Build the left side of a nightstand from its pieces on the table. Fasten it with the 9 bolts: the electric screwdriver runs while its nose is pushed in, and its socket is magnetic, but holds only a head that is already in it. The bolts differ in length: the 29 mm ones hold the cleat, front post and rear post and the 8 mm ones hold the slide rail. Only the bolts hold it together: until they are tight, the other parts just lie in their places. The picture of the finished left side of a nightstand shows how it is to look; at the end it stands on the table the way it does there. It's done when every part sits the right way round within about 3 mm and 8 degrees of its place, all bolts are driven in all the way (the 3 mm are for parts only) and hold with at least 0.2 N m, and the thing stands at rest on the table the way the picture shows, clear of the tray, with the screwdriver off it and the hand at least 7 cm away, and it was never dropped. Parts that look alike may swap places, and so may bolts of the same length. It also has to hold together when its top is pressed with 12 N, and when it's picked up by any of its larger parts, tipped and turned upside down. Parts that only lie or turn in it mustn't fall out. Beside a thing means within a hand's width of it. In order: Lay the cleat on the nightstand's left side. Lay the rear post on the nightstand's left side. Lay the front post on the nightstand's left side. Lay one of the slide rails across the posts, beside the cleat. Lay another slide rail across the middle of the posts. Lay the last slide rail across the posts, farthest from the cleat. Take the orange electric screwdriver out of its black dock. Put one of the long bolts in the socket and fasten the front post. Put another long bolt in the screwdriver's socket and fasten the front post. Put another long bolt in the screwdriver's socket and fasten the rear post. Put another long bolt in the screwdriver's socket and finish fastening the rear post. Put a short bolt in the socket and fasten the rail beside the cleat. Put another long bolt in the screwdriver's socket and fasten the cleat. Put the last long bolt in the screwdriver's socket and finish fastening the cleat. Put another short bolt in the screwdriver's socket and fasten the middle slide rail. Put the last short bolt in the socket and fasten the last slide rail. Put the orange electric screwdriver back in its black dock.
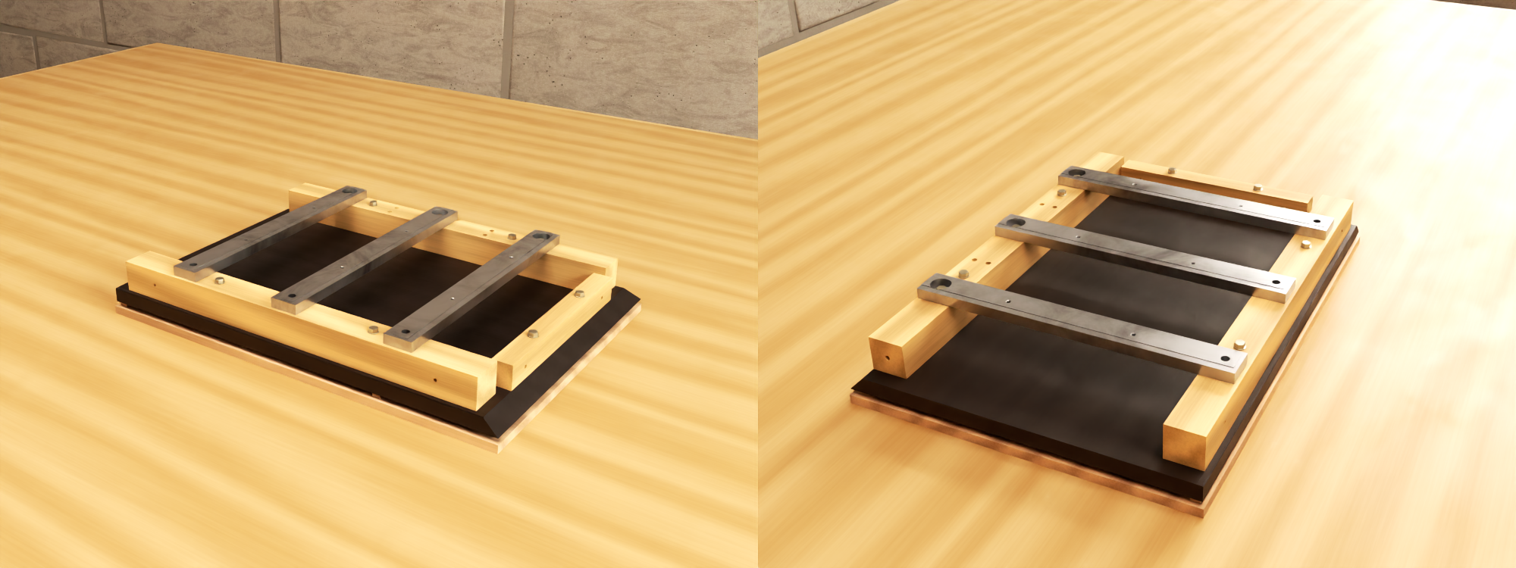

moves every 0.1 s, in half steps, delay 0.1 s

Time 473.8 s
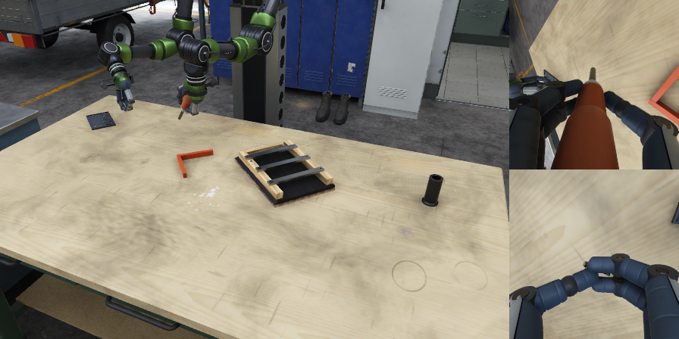C533 R376672629515596475435528570000t500495628i512503630m488504630e418626717 L434648588459570559539571442019t500517644i512480646m488481646e498604637

R583498493482456504500 L420506558524498518500
R585500494482456504500 L437510550517498514500
R585498494482456504500 L453514541511498508500
R582498497482458504500 L466514534
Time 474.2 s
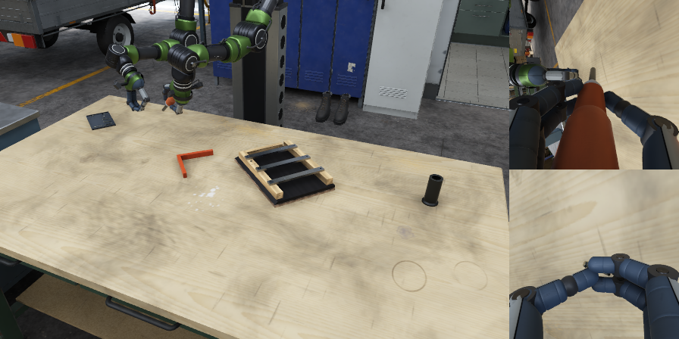C533 R389672628519594470419532550000t500495628i512503630m488504630e422627719 L421650597453558567533582452019t500517644i512480646m488481646e494602637

R578498498482460504500 L477516528503500503500
R564498498486468503500 L486514520
R547498498489476503500 L493512516
R530498498 L497506508
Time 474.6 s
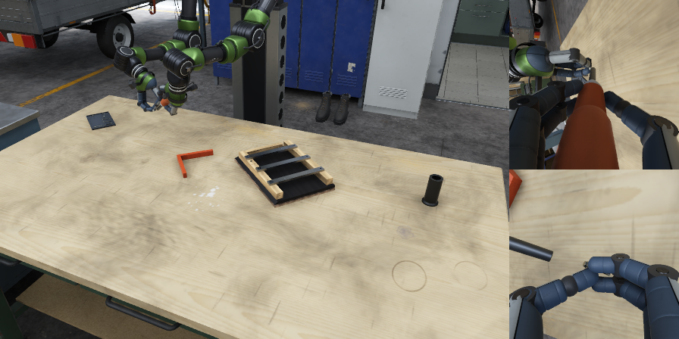C533 R401672627523591466410534529000t500495628i512503630m488504630e424628721 L417652601452556568531583454019t500517644i512480646m488481646e493602639

hold
hold
hold
hold
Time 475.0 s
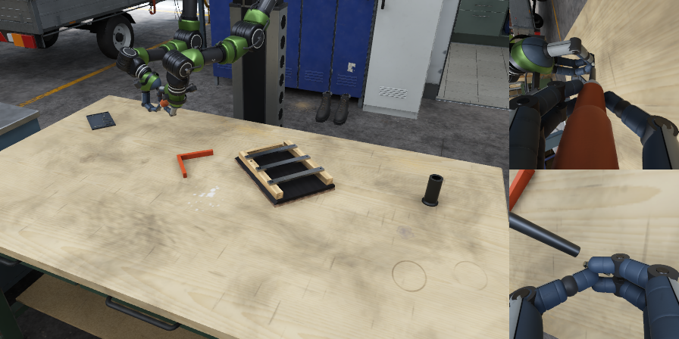C533 R403672627524590465409534524000t500495628i512503630m488504630e425628721 L416653602452556568531583454019t500517644i512480646m488481646e493602639

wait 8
L504498504
L509498508
L511500514
L509502517
L501504516
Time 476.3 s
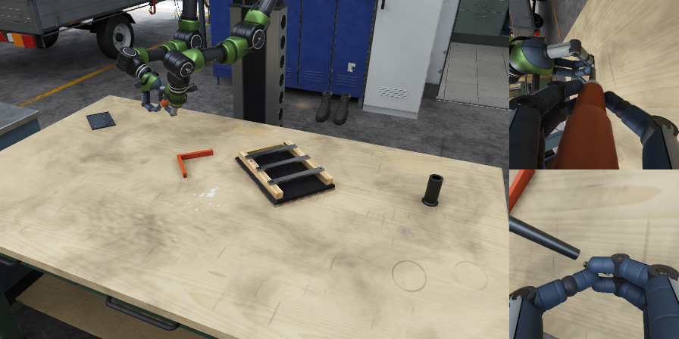C533 R403672627524590465409534524000t500495628i512503630m488504630e425628721 L417653603452556568531583454019t500517644i512480646m488481646e494604640

R501496501 L499504513
L497502508
L499502507
L499502507
